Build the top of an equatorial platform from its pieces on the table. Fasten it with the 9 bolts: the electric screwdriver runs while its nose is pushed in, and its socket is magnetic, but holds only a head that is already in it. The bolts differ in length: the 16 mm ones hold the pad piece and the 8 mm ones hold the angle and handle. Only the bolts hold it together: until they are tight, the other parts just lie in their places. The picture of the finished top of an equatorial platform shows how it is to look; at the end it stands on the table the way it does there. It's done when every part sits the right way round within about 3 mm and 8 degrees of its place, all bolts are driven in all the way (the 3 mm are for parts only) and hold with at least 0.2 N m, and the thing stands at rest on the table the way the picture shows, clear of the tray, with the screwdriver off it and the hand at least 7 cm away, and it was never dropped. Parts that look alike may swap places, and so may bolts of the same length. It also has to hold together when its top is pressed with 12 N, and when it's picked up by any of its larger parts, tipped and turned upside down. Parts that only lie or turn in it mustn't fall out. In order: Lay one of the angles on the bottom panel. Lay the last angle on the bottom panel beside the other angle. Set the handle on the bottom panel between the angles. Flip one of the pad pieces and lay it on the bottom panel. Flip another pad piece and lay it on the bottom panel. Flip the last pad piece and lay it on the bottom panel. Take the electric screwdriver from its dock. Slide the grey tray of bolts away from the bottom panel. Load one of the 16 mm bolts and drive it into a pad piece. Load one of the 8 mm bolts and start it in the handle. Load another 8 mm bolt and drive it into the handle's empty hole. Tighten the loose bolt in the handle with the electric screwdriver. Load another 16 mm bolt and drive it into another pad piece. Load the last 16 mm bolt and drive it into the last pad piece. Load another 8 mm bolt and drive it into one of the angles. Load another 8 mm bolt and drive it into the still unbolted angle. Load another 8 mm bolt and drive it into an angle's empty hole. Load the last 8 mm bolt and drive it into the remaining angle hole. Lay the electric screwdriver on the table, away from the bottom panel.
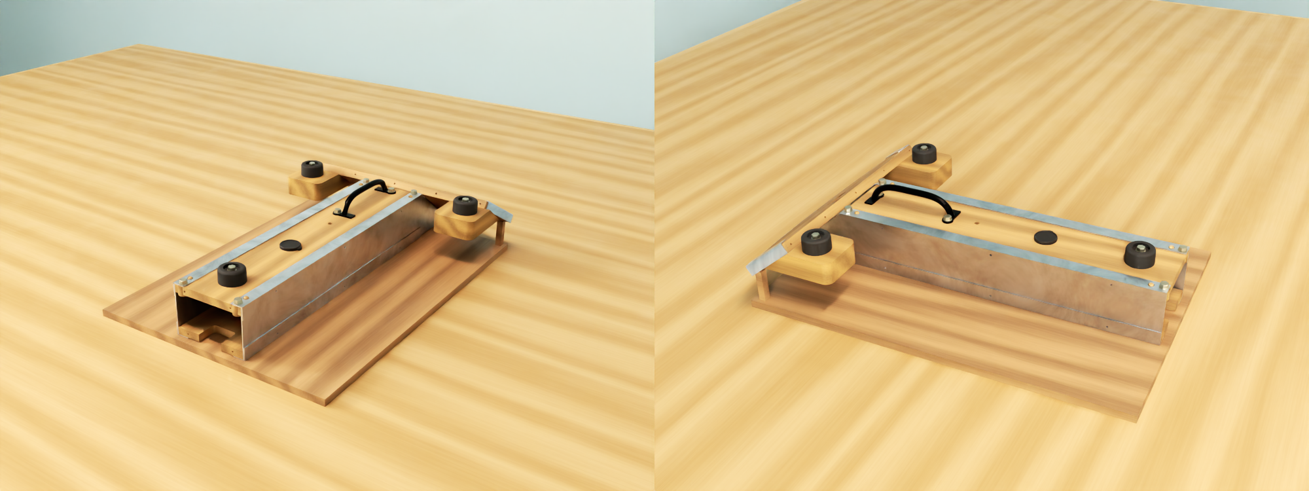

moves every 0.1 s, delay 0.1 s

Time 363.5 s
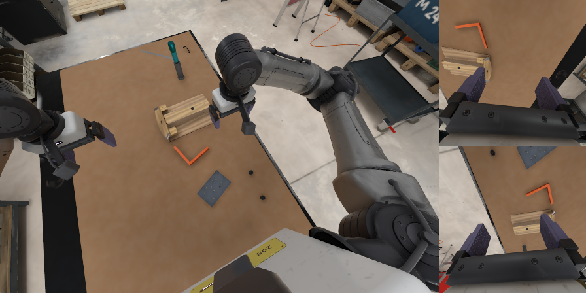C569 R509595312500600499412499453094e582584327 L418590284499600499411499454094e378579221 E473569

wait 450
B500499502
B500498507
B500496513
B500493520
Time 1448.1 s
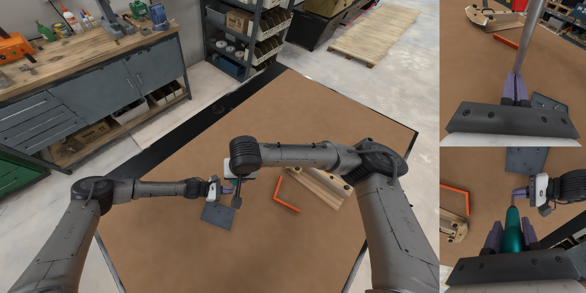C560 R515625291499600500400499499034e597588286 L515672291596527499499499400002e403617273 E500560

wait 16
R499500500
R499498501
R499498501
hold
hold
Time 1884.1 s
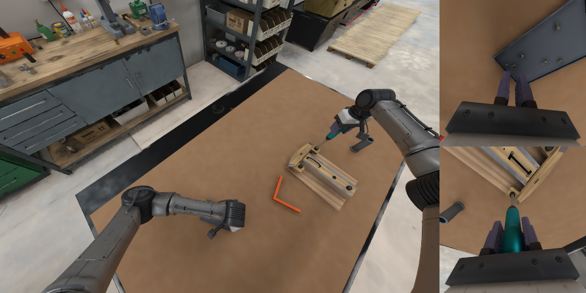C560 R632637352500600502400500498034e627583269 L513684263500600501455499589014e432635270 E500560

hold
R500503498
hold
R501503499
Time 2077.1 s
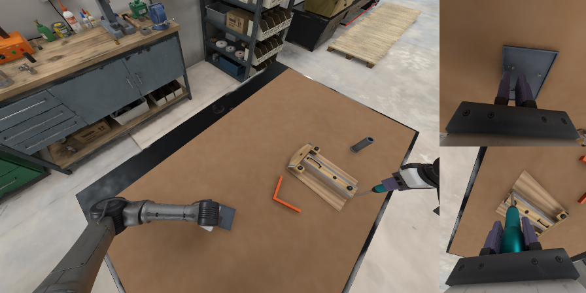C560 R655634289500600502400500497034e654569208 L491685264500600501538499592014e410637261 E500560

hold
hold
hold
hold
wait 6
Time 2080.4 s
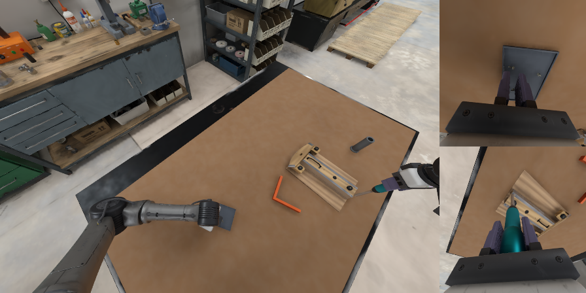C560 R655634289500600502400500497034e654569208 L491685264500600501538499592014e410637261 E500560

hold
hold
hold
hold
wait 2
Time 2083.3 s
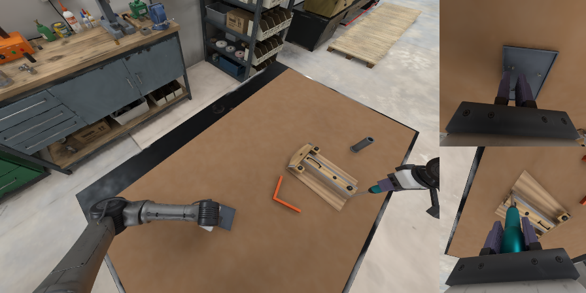C560 R655638289500600502400500497034e654570209 L491685264500600501538499592014e410637261 E500560

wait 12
R500501500
R500503500
R500503500
hold
hold
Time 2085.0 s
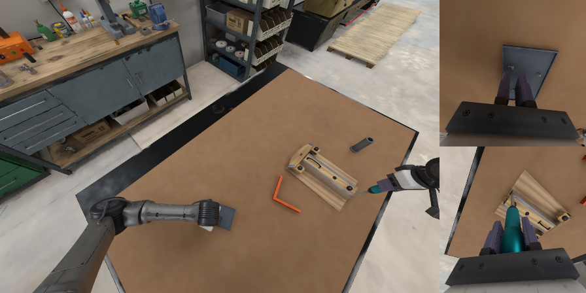C560 R655638289499600502400499497034e654570209 L491685264500600501538499592014e410637260 E500560

R500502499
hold
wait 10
R500503500
R500505500
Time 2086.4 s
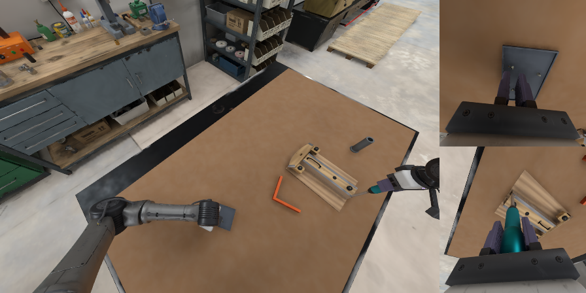C560 R655638289499600502400499497034e654570209 L491685264500600501538499592014e410637260 E500560

hold
R500502500
R500500500
hold
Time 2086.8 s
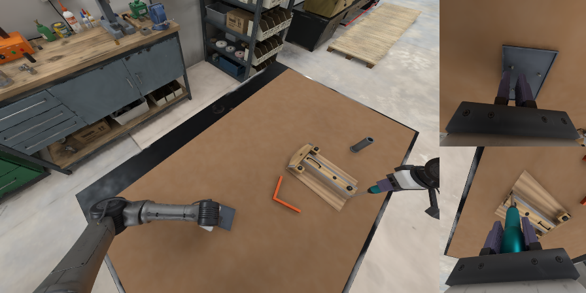C560 R655639290499600502400499497034e654570209 L491685264500600501538499592014e410637260 E500560

R500502500
R500504500
R500505500
R500505500
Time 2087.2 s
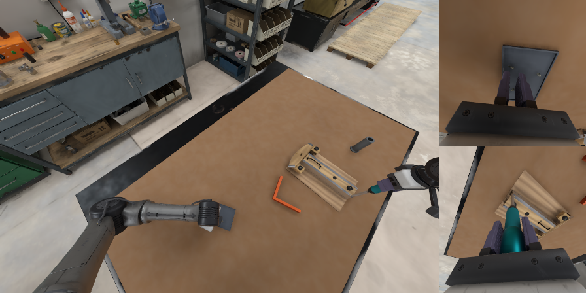C560 R655639290499600501400499497034e654570210 L491685264500600501538499592014e410637260 E500560

R499506500
hold
hold
hold
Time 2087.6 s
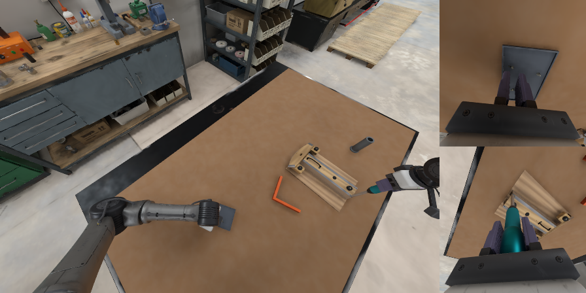C560 R655639290499600501400499497034e654571210 L491685264501600501538499592014e410637260 E500560

hold
hold
hold
R500505499
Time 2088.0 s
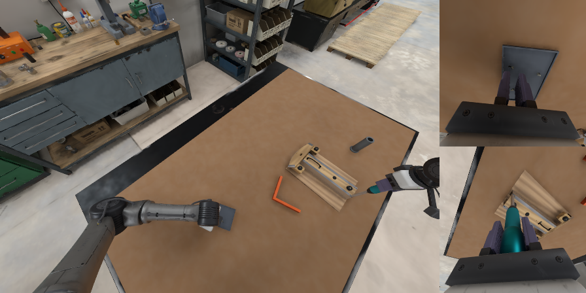C560 R655639290499600501400499497034e654571210 L491685264501600501538499592014e410637260 E500560

hold
hold
hold
hold
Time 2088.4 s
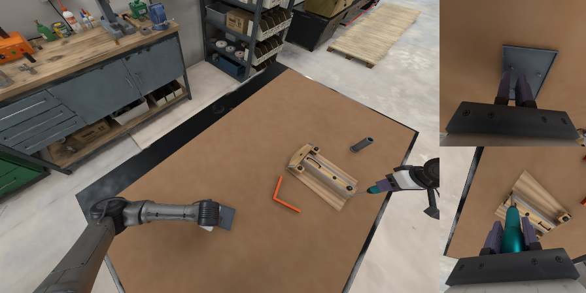C560 R655640290499600501400499497034e654571210 L491685264501600501538499592014e410637260 E500560

hold
R499504499
hold
hold
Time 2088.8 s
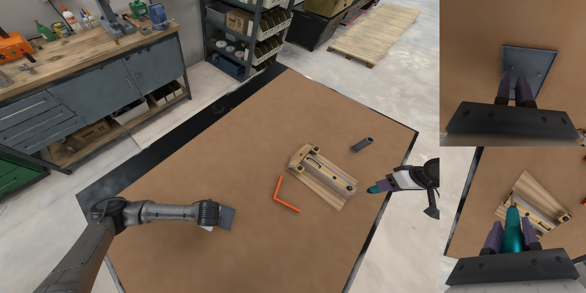C560 R655640289499600502400499497034e654571210 L491685264501600501538499592014e410637260 E500560

hold
hold
hold
R499505500
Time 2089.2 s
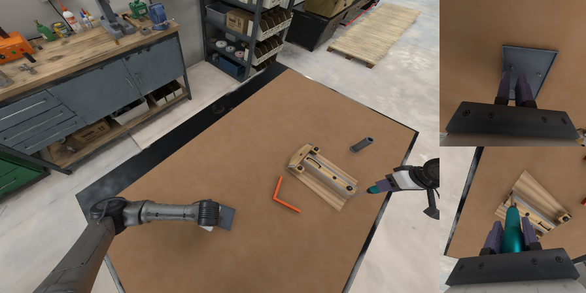C560 R655640289499600502400499497034e654571210 L491685264501600501538499592014e410637260 E500560

hold
hold
R500505500
hold
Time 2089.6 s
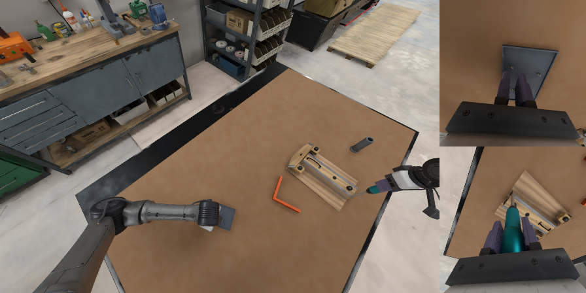C560 R655640290499600501400499496034e654571210 L491685264501600501538499592014e410637260 E500560

R500504500
hold
hold
hold
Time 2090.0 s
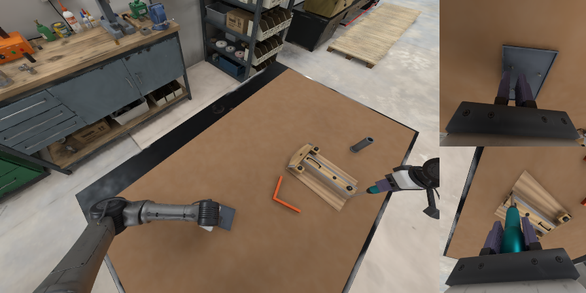C560 R655640290499600501400499497034e654571210 L491685264500600501538499592014e410637260 E500560

hold
hold
hold
hold
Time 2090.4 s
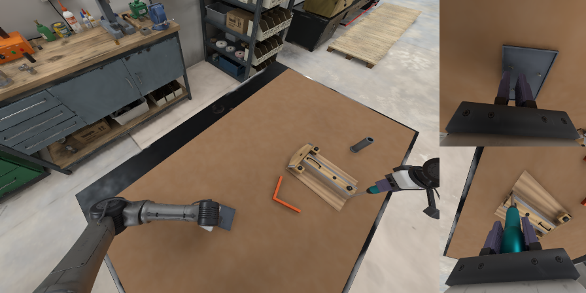C560 R655640290499600501400499497034e654571210 L491685264500600501538499592014e410637260 E500560

hold
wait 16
R499503500
R499501500
R497500500500500498500
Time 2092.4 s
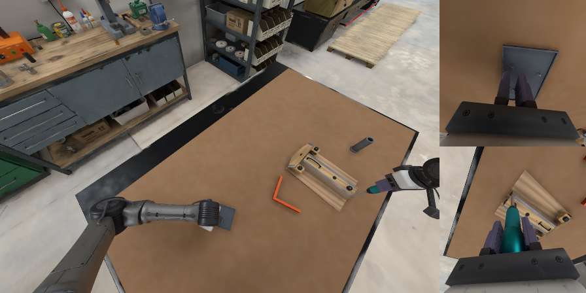C560 R655640290499600501400499497034e654571210 L491685264501600501538499592014e410637260 E500560

R494500500500500495500
R489500500500500492500
R485501500500500489500
R483502500500500488500
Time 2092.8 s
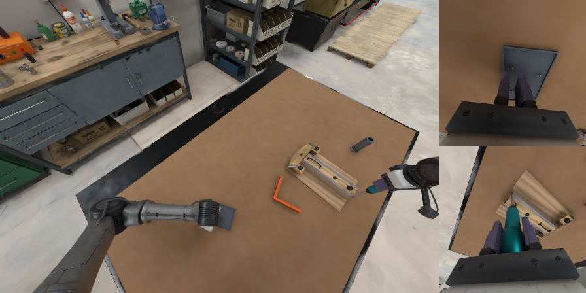C560 R651639290509600501400509497034e654571210 L491685264500600501538499592014e410637261 E500560

R484502500500500488500
R485503501500500489500
R485503501499500489500
R485504501499500489500
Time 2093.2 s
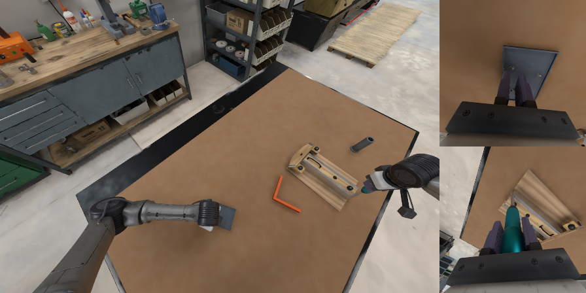C560 R644640290527596501404527497034e654572213 L491685264500600501538499592014e410637261 E500560

R484505500500500489500
R487503500500500490500
R490500501499500494500
R495497501
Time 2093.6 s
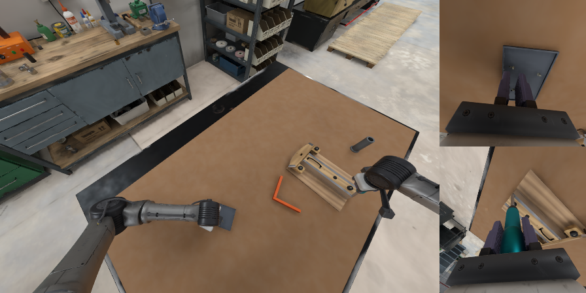C560 R638642290542591501409542497034e653576218 L491685264500600501538499592014e410637261 E500560

R500493501
R503491500500500502500
R504491500500500503500
R503494500
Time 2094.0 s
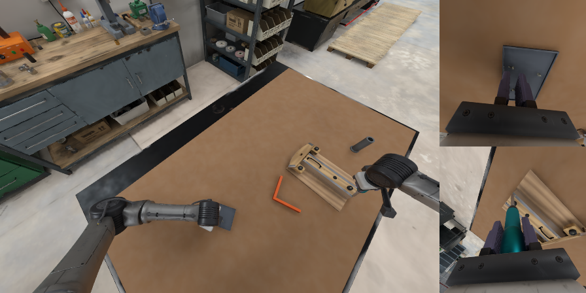C560 R638640290541591501409541497034e653576218 L491685264500600501538499592014e410637261 E500560

R501497500
hold
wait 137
L500500500500500500497
L499501501
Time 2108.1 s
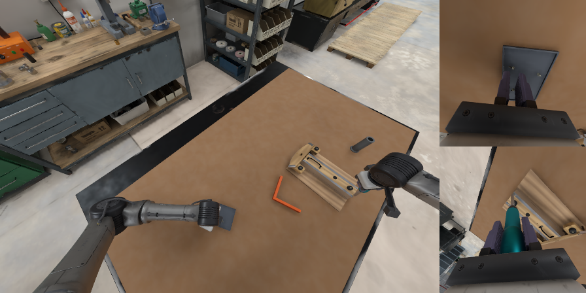C560 R638639290540592501409540497034e653575217 L491685264500600501538499592014e410637261 E500560

L498503502500499500500
L496506502500497500507
L494509503500497500500
L495510502500498500500
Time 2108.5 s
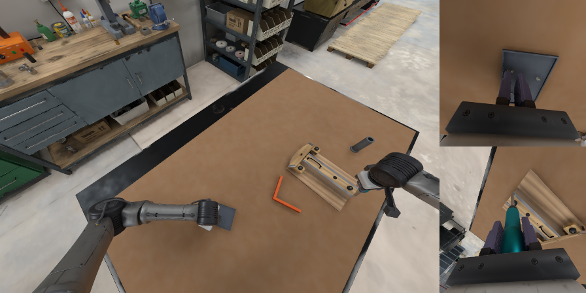C560 R638639290540592501409540497034e653575217 L490687264500600501536499593011e409637260 E500560

L496509501500498500500
L498506500
L499503500
hold
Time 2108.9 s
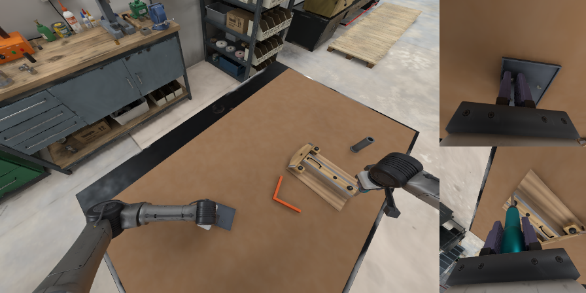C560 R638639290540592501409540497034e653575217 L488690265500600501534499594011e408638258 E500560

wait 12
L500500500500500500497
hold
hold
hold
L501500501500500500497
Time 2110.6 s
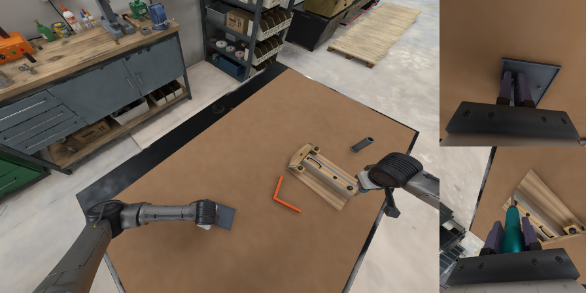C560 R638639290540592501409540497034e653575217 L488690265500600501534499594006e407638258 E500560

hold
hold
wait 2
L500500500500500500507
hold
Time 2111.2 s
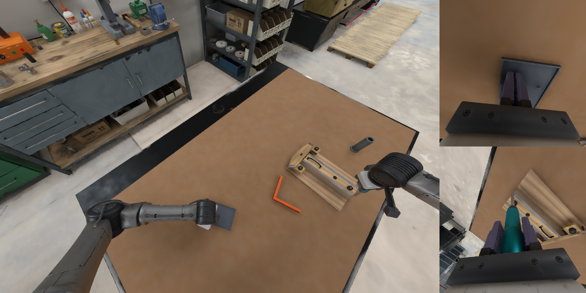C560 R638639290540592501409540497034e653575217 L488690265500600501534499594002e408638258 E500560

hold
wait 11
L500499500
L500496500
L503493503500502500500
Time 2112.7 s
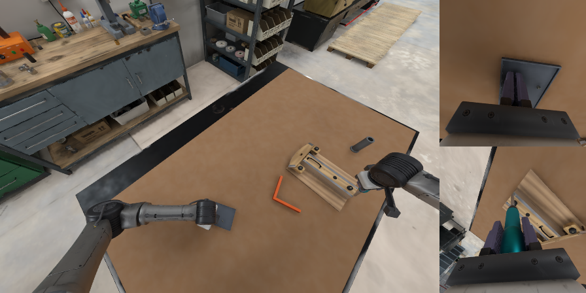C560 R638639290540592501409540497034e653575217 L488690265500600501534499594003e408638258 E500560

L507491507499504500500
L513491513499507500500
L519492518500511500500
L525494523501515500500
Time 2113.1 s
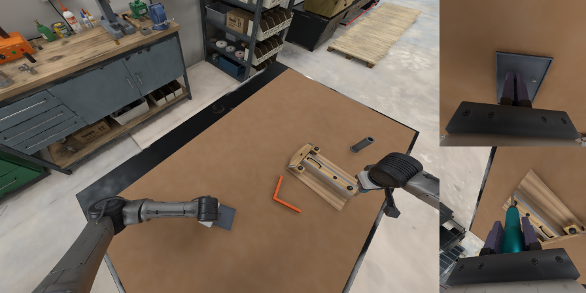C560 R638639290540592501409540497034e653575217 L491687268500600500540500592003e410636262 E500560

L529498526500518500500
L530500528500518499500
L530501527500518499500
L527502525500517500500
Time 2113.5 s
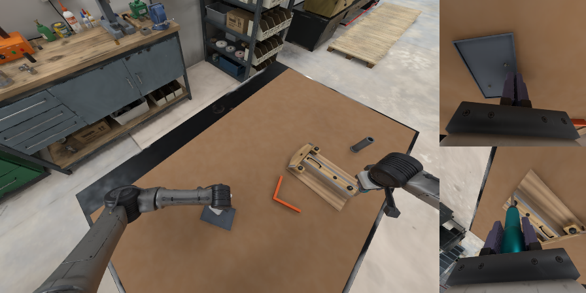C560 R638639290540591501409540497034e653575217 L502685279501600500561499579003e422632271 E500560

L525504523501515500500
L520506519501512500500
L514507514500509499500
L508507509500506499500
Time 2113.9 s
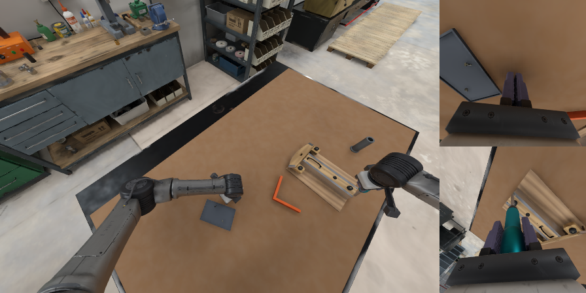C560 R638639290540591501409540497034e653575217 L513687289500600500578499563003e434629276 E500560

L503507504
L501506502
L501504500
hold
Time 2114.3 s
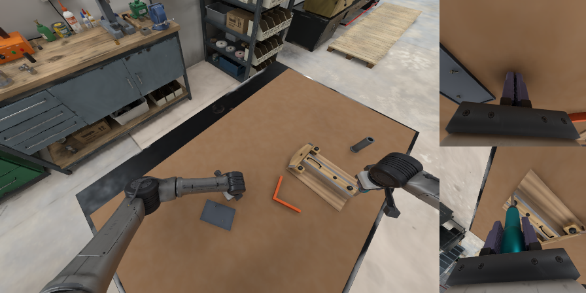C560 R638639290540592501409540497034e653575217 L515690292501600500581499558003e437629276 E500560

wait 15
L500500500500500500514
L500500500500500500507
hold
hold
hold
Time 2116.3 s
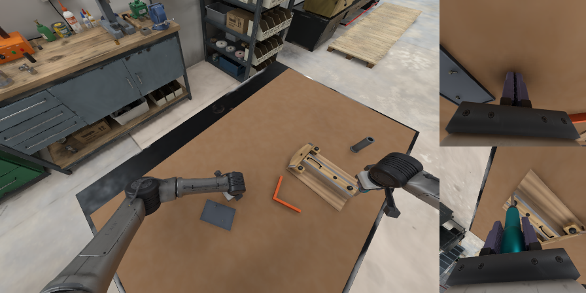C560 R638639290540592501409540497034e653575217 L515691292501600500581499559003e437629276 E500560

hold
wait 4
L500499501500501500507
L500497500500506500500
L500495499500512500500
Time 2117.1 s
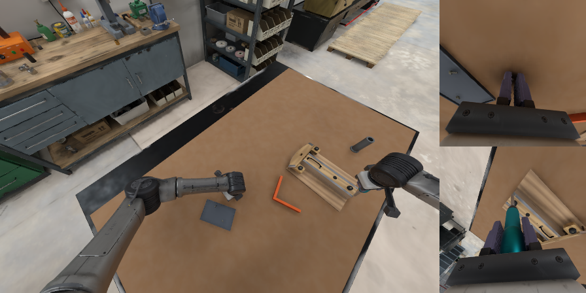C560 R638639290540592501409540497034e653575217 L515690292501600500582499557009e437629276 E500560

L499495498500522500500
L497496498500530500500
L496498498500534500500
L496499498500536500500
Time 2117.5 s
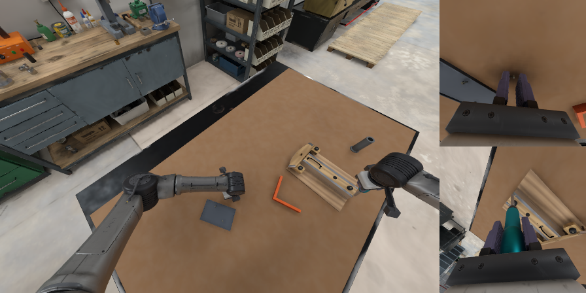C560 R638639290540592501409540497034e653575217 L514689291501600500597499524016e436626279 E500560

L496500497500537500500
L497499497500537500500
L496499498500536500500
L496500498500536500500
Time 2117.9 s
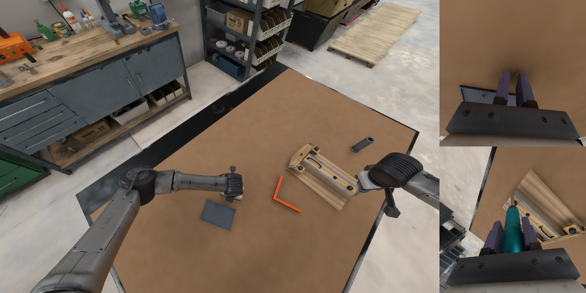C560 R638639290540592500409540497034e653575217 L513688290501600500595499468016e435620282 E500560

L496500498500535500500
L497500497500533500500
L497500498500525500500
L498500499500516500500
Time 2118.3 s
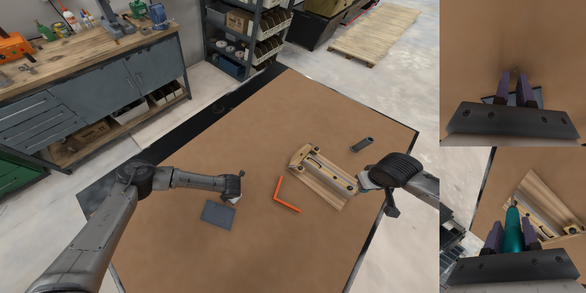C560 R638639290540592501409540497034e653575217 L512688289501600499567499426016e435615285 E500560

L499500500500508500500
hold
L501500500
hold
hold
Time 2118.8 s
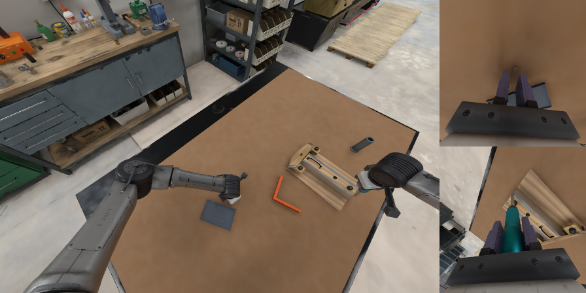C560 R638639290540592501409540497034e653575217 L511688289501600499559499419016e435614286 E500560

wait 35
L500500500500500500497
L501502500
L501504500
L500506499
L499507499500500500497
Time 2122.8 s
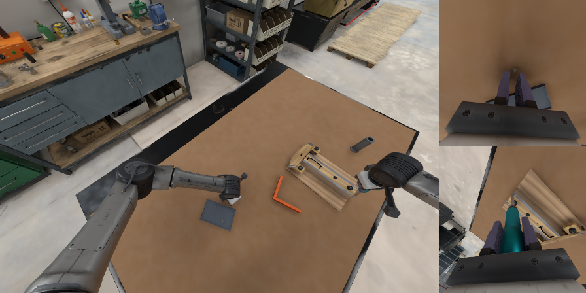C560 R638639290540592501409540497034e653575217 L512690289501600499559499419013e435614286 E500560

L499507500
L500505500
L500503500
hold
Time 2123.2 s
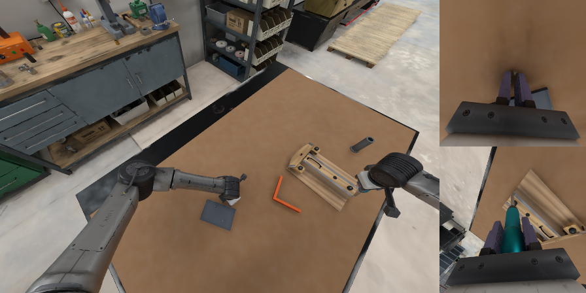C560 R638639290540592501409540497034e653575217 L511692289501600499559499419011e435616285 E500560

hold
L500501500500500500503
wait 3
L500501500500500500503
L500501500500500500497
hold
hold
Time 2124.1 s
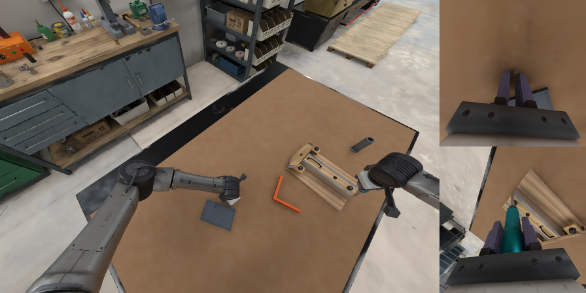C560 R638639290540592501409540497034e653575217 L511692289501600499559499419014e435616285 E500560

hold
hold
L500501500
hold
hold
L500501500500500500503
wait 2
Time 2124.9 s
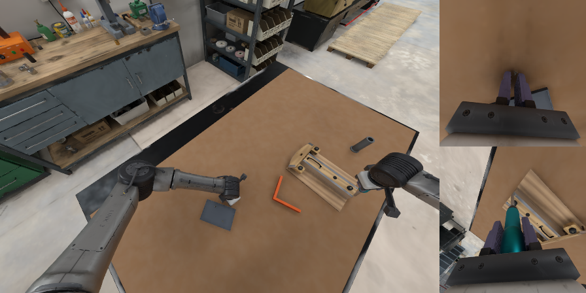C560 R638639290540592501409540497034e653575217 L511692289501600499559499419011e435616285 E500560

L500501500500500500497
hold
hold
hold
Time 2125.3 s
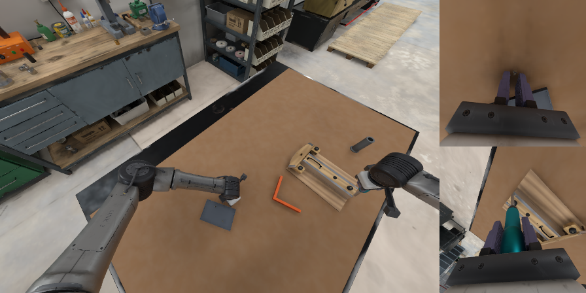C560 R638639290540592501409540497034e653575217 L511692289501600499559499419014e435616285 E500560

hold
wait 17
L500501500500500500490
hold
hold
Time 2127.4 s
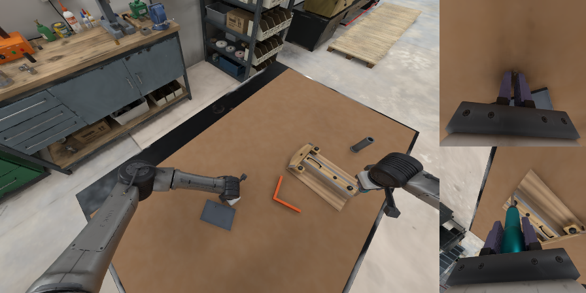C560 R638639290540592501409540497034e653575217 L511692289501600499559499419010e435616285 E500560

hold
hold
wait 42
R500498500 L500499500
R500495500 L501497500
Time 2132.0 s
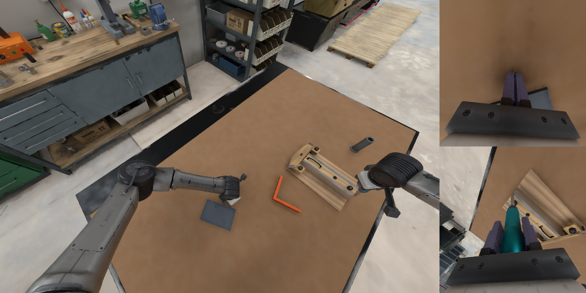C560 R638639290540592501409540497034e653575217 L511692289501600499559499419002e435616285 E500560

R496492501 L502493503501499499500
R490490501501500501500 L504490506502498496500
R481489501501500502500 L507488511505497492500
R473488500500500503500 L512488515508496487500
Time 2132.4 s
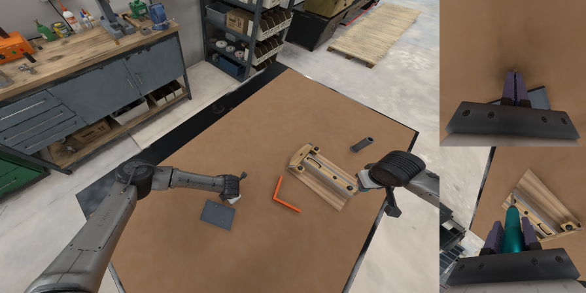C560 R635635290539592501408539497034e653575217 L512689290505600502560498420002e434615285 E500560

R464490502500500504500 L516489520510495483500
R456492503500500504500 L518491524512495479500
R450493502500500504500 L518491526513496476500
R448494501500500505500 L517491527514497474500
